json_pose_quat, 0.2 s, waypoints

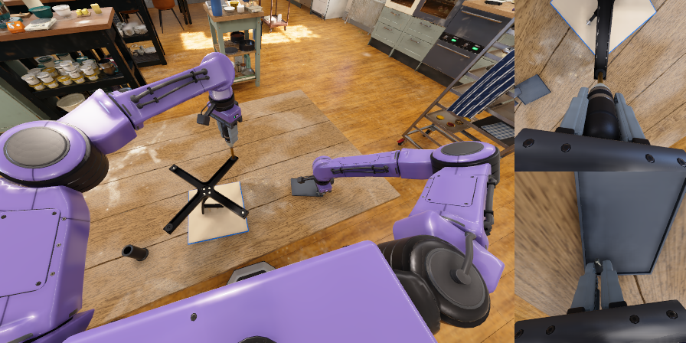R 403 -411 18, -3 -25 -97, 99 -12 0, 10. L 559 -42 327, 1 -1 -100, 82 58 0, 34. Base. Camera 118 -19 747, 54 -15 -83, -27 -96 0
{"right": {"position": [0.403, -0.411, 0.018], "rotation": [0.084, 0.741, 0.659, -0.093], "gripper": 0.010}, "left": {"position": [0.559, -0.042, 0.327], "rotation": [0.004, 0.461, 0.888, -0.002], "gripper": 0.034}, "base": [0.000, 0.000, 0.000]}

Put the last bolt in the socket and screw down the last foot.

{"right": {"position": [0.403, -0.410, 0.017]}, "left": {"position": [0.560, -0.042, 0.325], "rotation": [0.004, 0.461, 0.888, -0.001], "gripper": 0.000}}
